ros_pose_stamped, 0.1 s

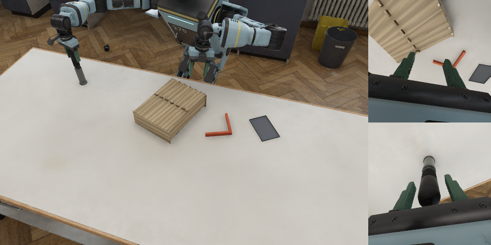R 639 -394 181, 0 0 -100, -3 -100 0, 62. L 457 289 244, 26 0 -97, -64 75 -17, 60. Base. Camera 1365 844 1107, -54 -38 -75, -56 83 -2
right_pose: {position: {x: 0.6387, y: -0.3938, z: 0.1809}, orientation: {x: 1.000, y: -0.015, z: -0.002, w: 0.001}}
right_gripper: {position: 0.0618}
left_pose: {position: {x: 0.4568, y: 0.2886, z: 0.2437}, orientation: {x: -0.353, y: 0.926, z: -0.046, w: 0.123}}
left_gripper: {position: 0.0596}
base: {forward: 0.0000, left: 0.0000, turn_left: 0.000}

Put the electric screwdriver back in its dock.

right_pose: {position: {x: 0.6395, y: -0.3932, z: 0.1819}, orientation: {x: 1.000, y: -0.015, z: -0.002, w: 0.001}}
left_pose: {position: {x: 0.4567, y: 0.2887, z: 0.2436}, orientation: {x: -0.353, y: 0.926, z: -0.046, w: 0.123}}
base: {forward: 0.0000, left: 0.0002, turn_left: 0.000}
